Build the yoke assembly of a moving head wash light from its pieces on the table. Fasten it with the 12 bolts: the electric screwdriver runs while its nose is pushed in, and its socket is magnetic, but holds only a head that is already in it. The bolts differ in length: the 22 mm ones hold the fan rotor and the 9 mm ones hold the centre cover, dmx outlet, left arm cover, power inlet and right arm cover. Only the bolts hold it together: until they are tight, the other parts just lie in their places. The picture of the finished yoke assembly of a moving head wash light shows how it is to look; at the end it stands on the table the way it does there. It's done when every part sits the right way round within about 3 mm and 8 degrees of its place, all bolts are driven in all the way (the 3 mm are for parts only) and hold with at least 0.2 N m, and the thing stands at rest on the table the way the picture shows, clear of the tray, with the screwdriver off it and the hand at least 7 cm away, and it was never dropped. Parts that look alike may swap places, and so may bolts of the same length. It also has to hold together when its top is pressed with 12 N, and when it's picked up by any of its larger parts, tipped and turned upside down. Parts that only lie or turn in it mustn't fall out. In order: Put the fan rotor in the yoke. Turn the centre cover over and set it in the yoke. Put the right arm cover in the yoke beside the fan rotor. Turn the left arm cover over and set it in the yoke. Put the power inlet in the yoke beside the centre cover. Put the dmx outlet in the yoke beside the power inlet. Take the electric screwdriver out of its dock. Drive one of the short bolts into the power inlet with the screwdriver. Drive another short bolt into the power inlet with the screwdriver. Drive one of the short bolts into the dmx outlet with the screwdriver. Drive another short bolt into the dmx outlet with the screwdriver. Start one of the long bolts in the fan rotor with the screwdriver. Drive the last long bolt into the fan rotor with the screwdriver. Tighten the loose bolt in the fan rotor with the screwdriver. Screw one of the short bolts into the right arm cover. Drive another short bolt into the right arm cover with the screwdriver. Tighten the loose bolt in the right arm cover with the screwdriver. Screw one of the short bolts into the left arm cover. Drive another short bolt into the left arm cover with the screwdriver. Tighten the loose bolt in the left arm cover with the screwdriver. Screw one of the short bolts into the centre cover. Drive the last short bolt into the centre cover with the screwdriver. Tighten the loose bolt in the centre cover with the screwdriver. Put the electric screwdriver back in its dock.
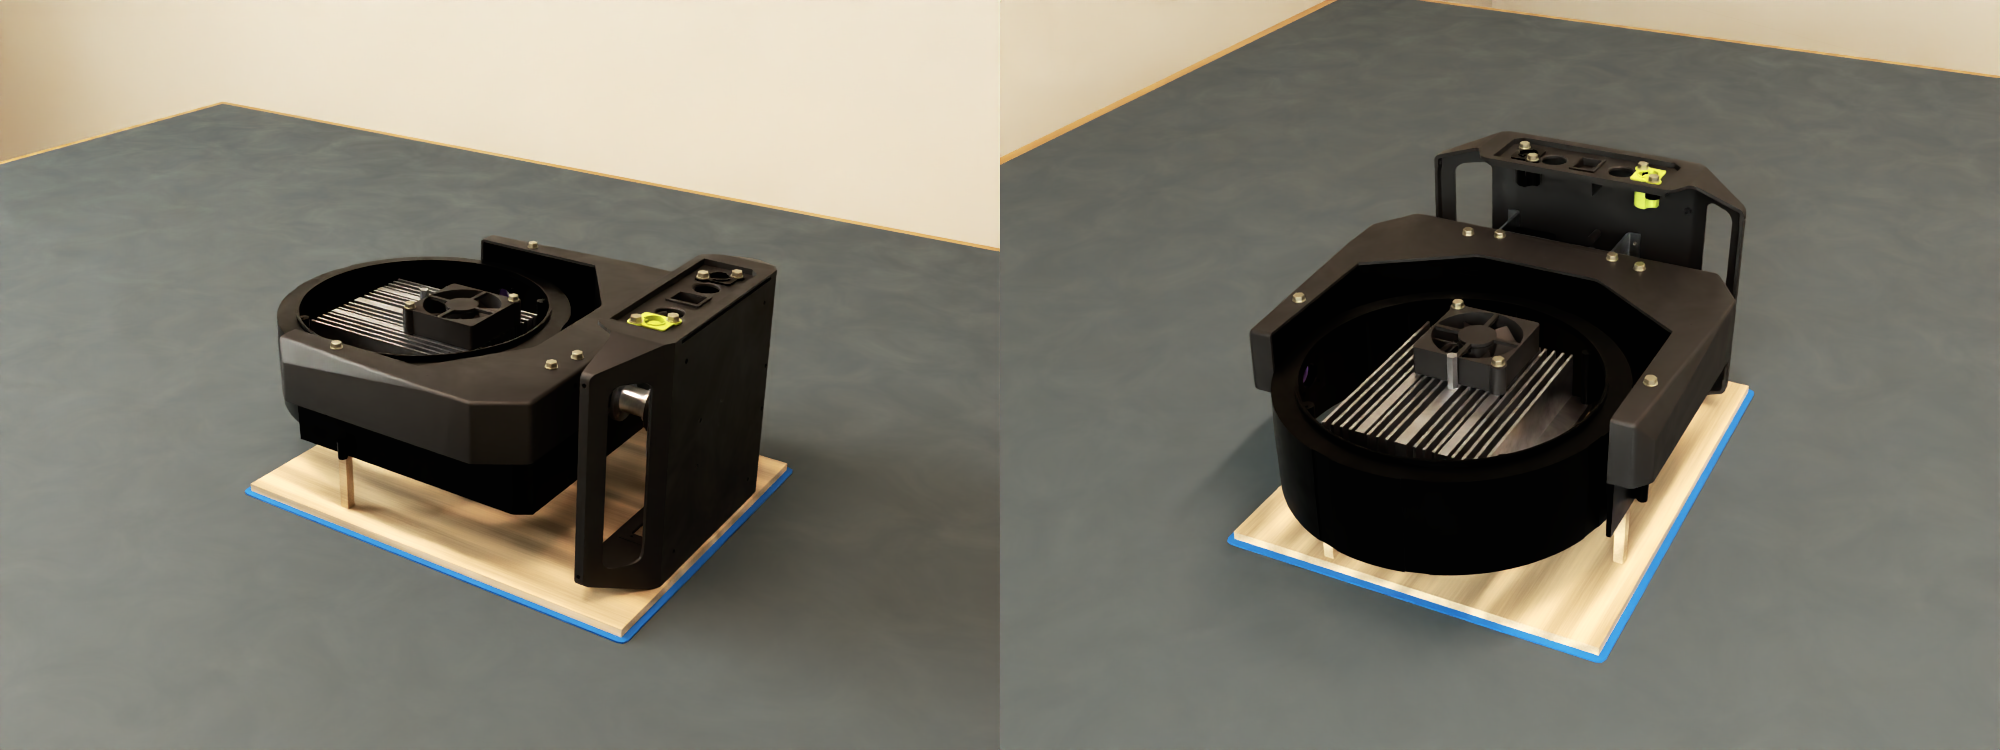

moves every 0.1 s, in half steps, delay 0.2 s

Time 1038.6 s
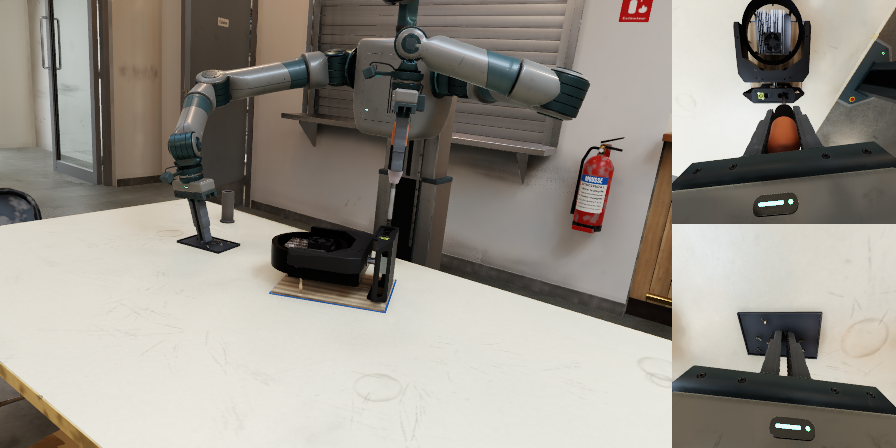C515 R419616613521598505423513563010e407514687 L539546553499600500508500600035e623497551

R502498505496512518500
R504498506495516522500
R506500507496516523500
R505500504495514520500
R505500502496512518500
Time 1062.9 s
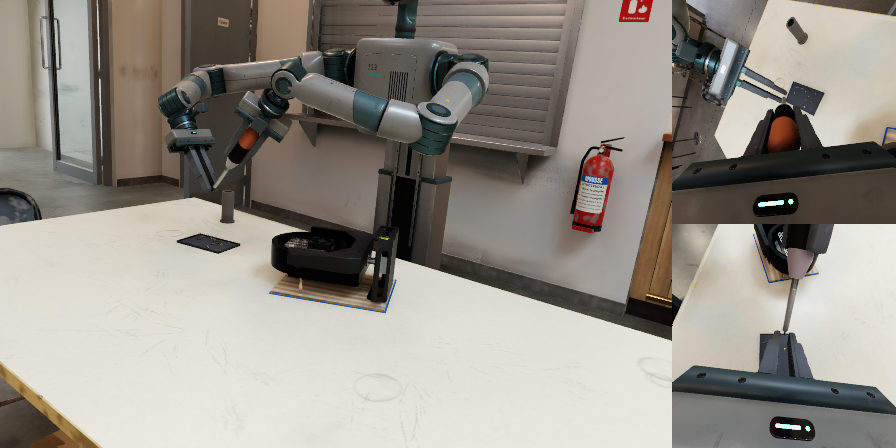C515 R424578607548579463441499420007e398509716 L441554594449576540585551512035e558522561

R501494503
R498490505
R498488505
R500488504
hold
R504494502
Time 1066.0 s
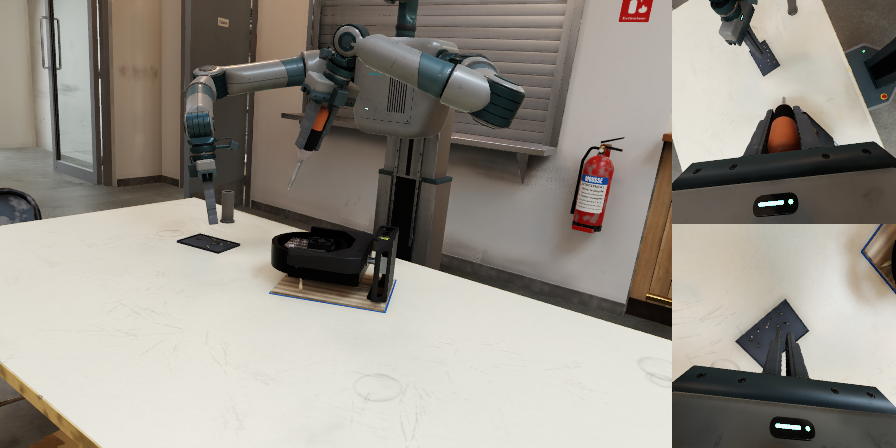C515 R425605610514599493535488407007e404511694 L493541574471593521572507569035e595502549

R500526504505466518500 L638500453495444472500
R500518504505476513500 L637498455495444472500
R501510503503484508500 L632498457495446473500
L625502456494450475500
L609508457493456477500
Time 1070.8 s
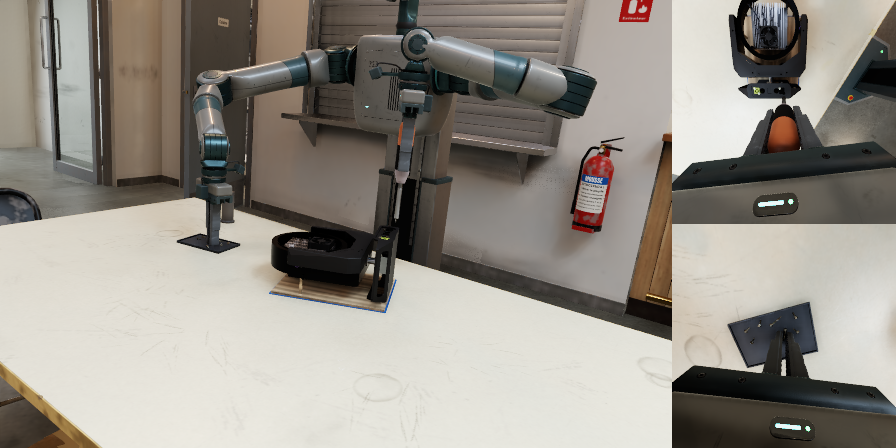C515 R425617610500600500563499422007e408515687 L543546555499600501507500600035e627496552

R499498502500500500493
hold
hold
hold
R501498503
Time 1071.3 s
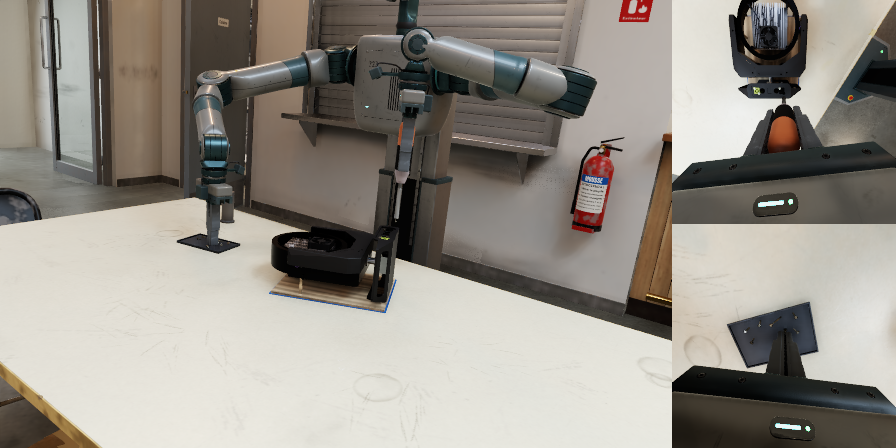C515 R425617610500600500563500422001e408515686 L543546555499600501507500600035e627496552

hold
hold
hold
hold
hold
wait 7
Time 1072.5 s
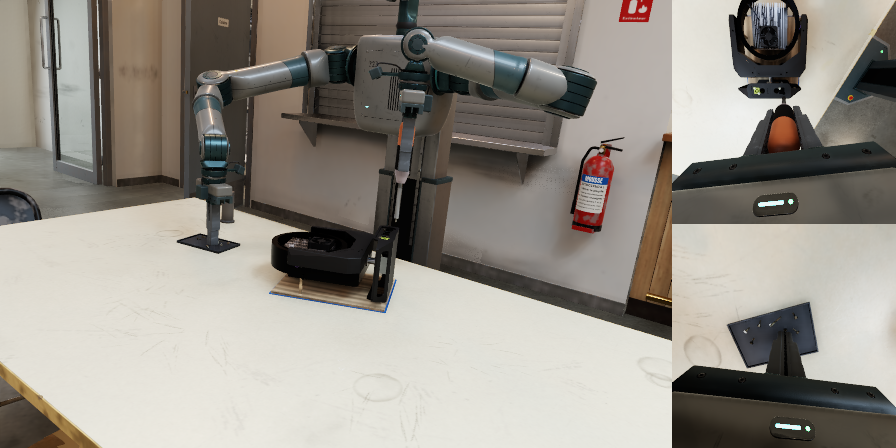C515 R425617610500600500563500422001e408515686 L543546555499600501507500600035e627496552

hold
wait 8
L497500503
L492506503
L489512504
L489514504
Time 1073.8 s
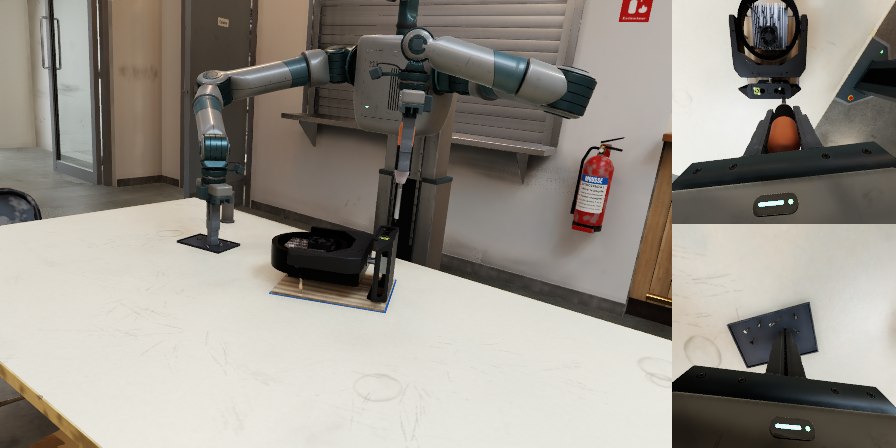C515 R425617610500600500563500422001e408515686 L542547555499600501507500600035e626496552

L492510503
hold
L498500504
hold
hold
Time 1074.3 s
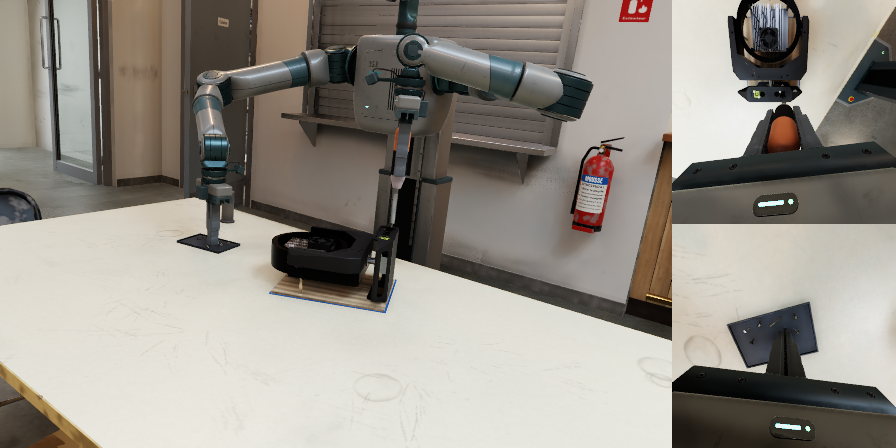C515 R425617610500600500563500422001e408515686 L541549555499600501507500600035e625497552

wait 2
L501498503
L501502503
L501504503
hold
L501502503
L503502503
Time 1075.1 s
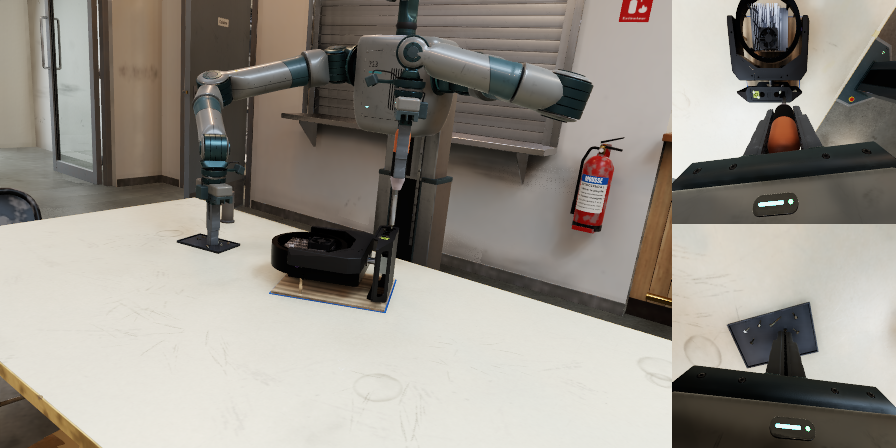C515 R425617610500600500563500422001e408515686 L541551555499600501507499600035e625498552

L503502503
L501502503
L501502503
L499502502
hold
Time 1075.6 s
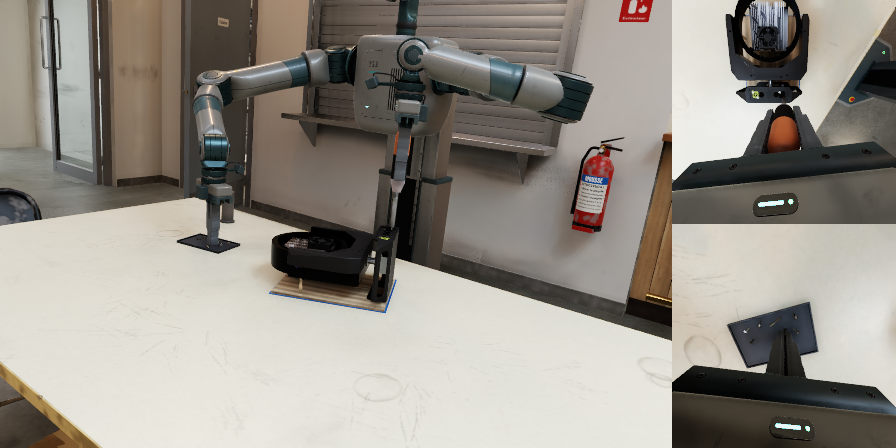C515 R425617610500600500563500422001e408515686 L541552555499600501507499600035e626499552

hold
L501498503
L501496503
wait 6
L499500502
L499504502
L499506502
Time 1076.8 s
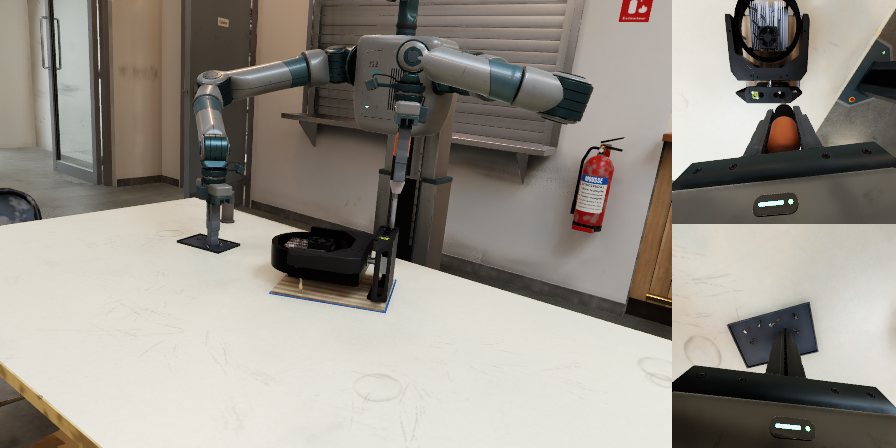C515 R425617610500600500563500422001e408515686 L541552555499600501507499600035e626499552

L501508503
hold
L500506504
hold
L498506504
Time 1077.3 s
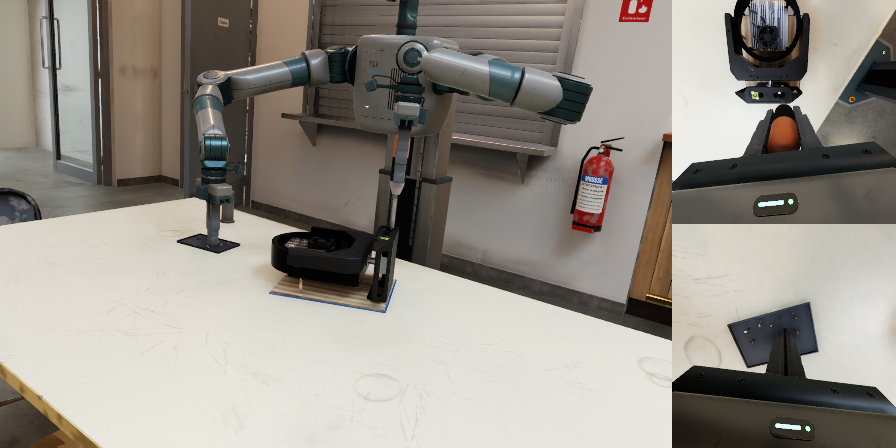C515 R425617610500600500563499422001e408515686 L541553555499600501507499600035e625499552

L500506500
hold
L502506501
L503506503
L503506503
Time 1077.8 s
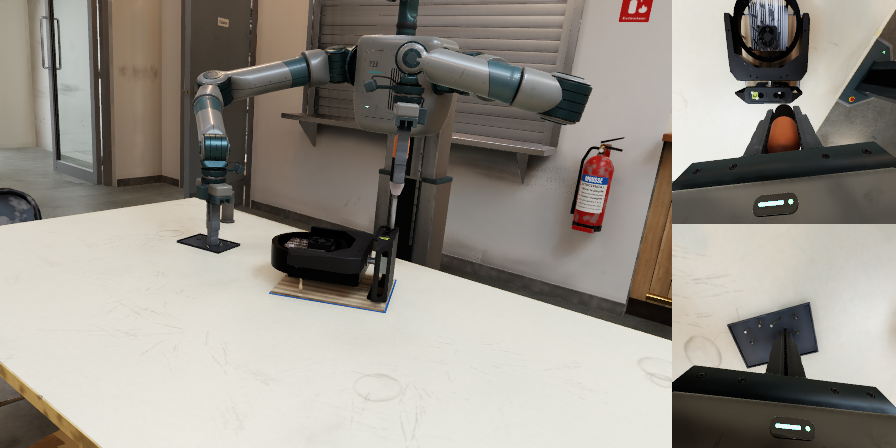C515 R425617610500600500563499422001e408515686 L541553555499600501507499600035e625499552

L501506503
hold
hold
L501508503
hold
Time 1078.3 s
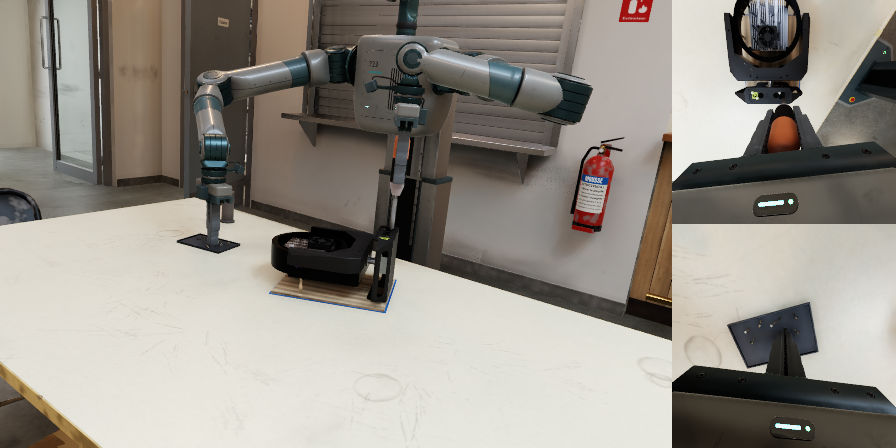C515 R425617610500600500563499422001e408515686 L541553555499600501507499600035e625499552

hold
hold
hold
L501506503
L501508503
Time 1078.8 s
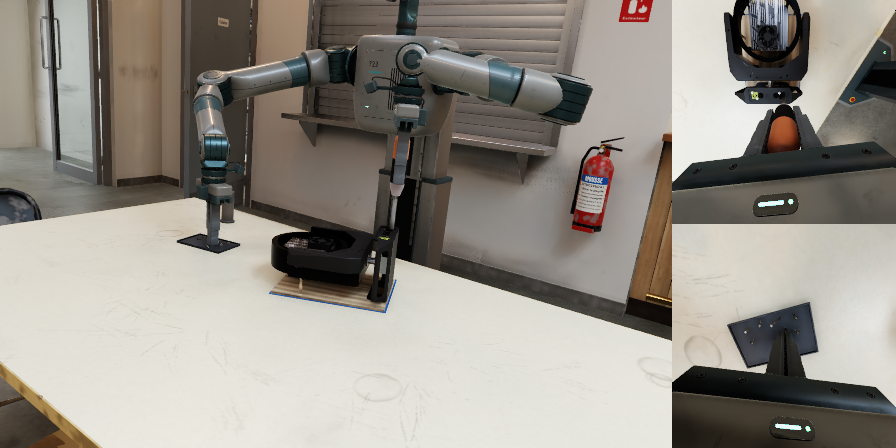C515 R425617610500600500563499422001e408515686 L541554555499600501507499600035e625500553

hold
hold
hold
hold
hold
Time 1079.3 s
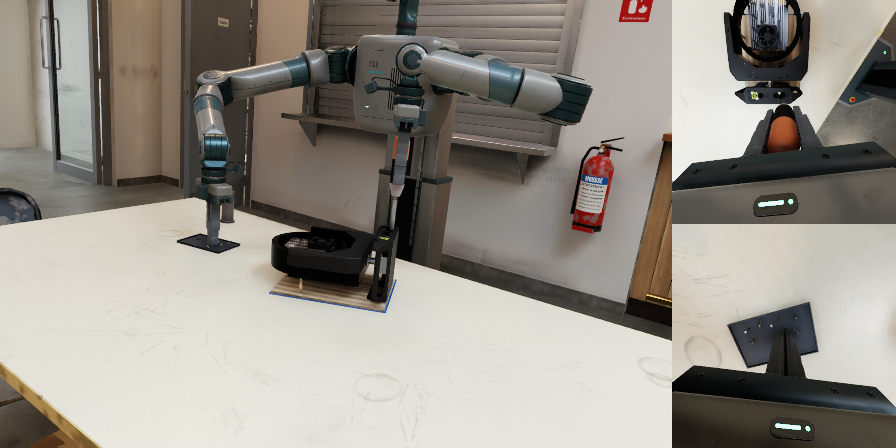C515 R425617610500600500563499422001e408515686 L541554555499600501507500600035e626500553

hold
Le486562507
hold
hold
hold
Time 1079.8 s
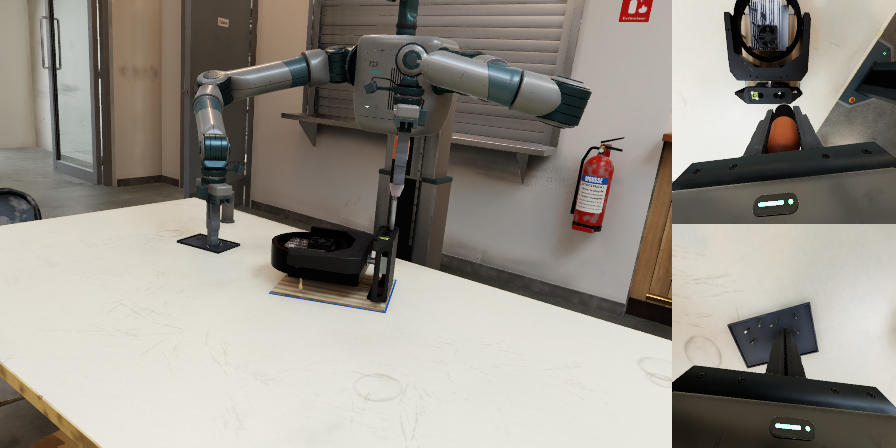C515 R425617610500600500563499422001e408515686 L541554555499600500506500600035e624506553

L501508503
hold
hold
hold
hold
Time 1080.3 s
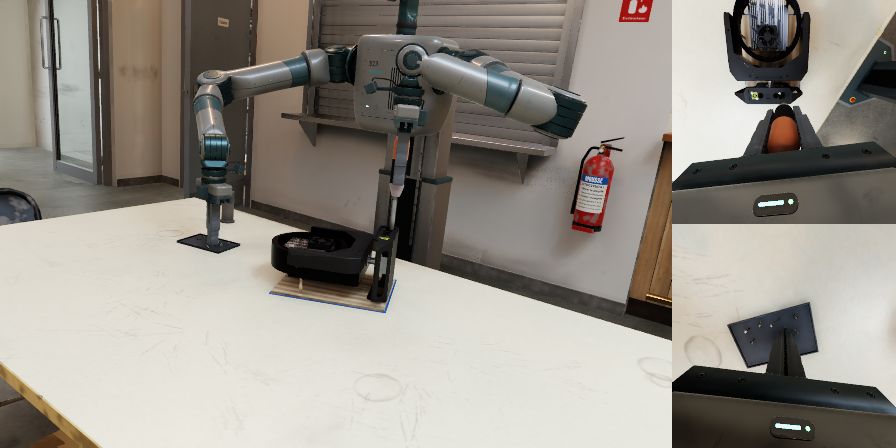C515 R425617610500600500563499422001e408515686 L541554555499600500507500600035e624507553

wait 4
Le497516503
R500494500 L502504501
R500482500 L502496501e498500499
R500468500500502500500 L502488501
R500452500500506496500 L501476503e499472493
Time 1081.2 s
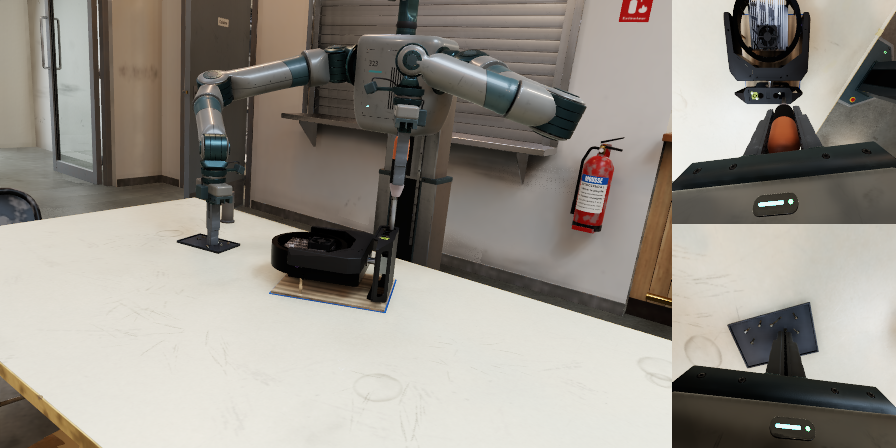C515 R425617610500600500563499422001e408514686 L541554555499600501507499600035e624508553

R503446499496516489500 L499468502e497466492
R504446500492532479500 L496456505e495454491
R504450502490548469500 L484456510501500503500e488456492
R503450499487558461500 L465468519504500506500
R502452496489562457500 L440484525508500510500
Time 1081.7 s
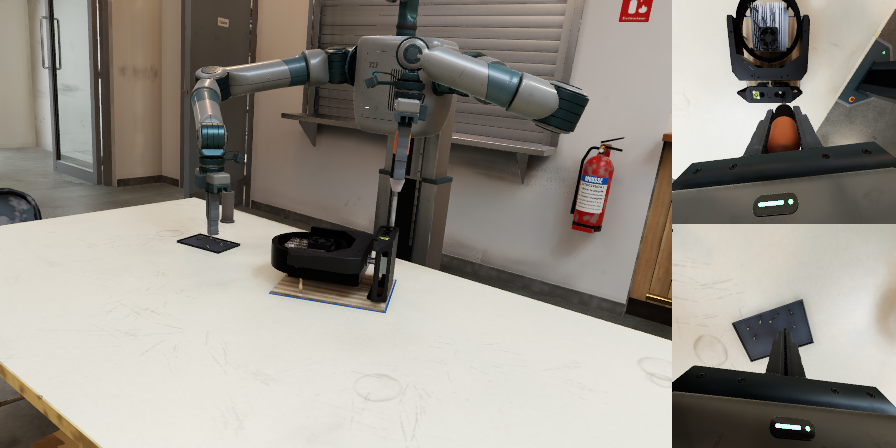C515 R425607609507600497553494416001e405510692 L541549555499600501507499600035e624501552

R502450496489564456500 L411494536513500515500
R500446496490564454500 L390498544514500517500
R501446498494564451500 L373500552514500522500
R501444498497562448500 L369500557516500523500
R501442498501558445500 L370496555517500525500e416526497
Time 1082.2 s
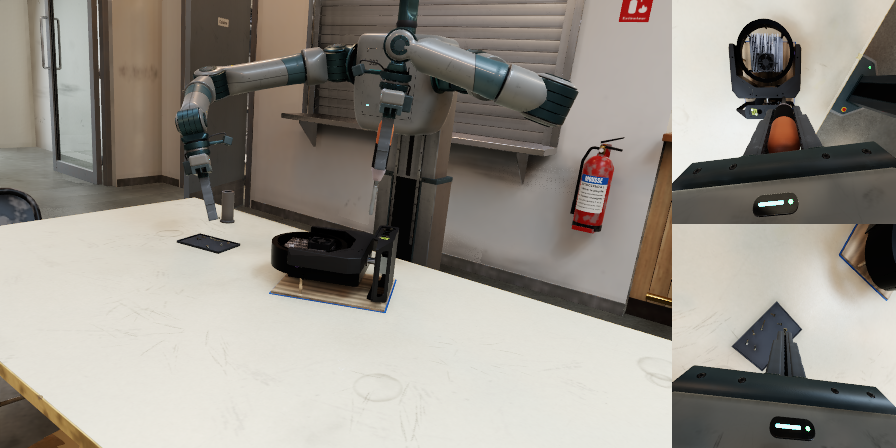C515 R425597608532593480506477403001e401512706 L525547561490599508508493599035e611502550

R502440496503556444500 L372496549517500525500
R502444496505552445500 L376496547517500525500
R502448496505548450500 L376498547518500524500
R503454497504540458500 L375498548518500524500
R503464499502532466500 L374500550516500523500
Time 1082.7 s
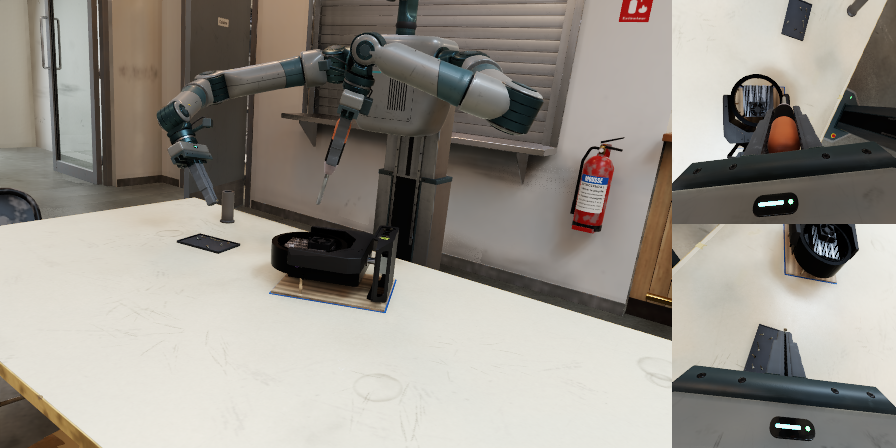C515 R425585607554576463458487410001e400515716 L497547572474594520510482598035e594508550

R503474499501522474500 L372498549515500525500
R504484502501514483500 L369498550515498525500
R502490501 L369498552517498525500
L374498550515498525500
L387498545514500522500
